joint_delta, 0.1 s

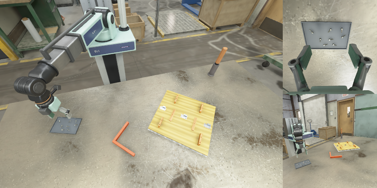R joints 28 89 82 81 0 -89 -11, 600 -290 92, -1 1 -100, 28 96 0, 80. Torso joints 605. Base. Camera 1029 27 670, -61 16 -77, 26 96 -1

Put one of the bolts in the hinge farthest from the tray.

R508490501501500510509500
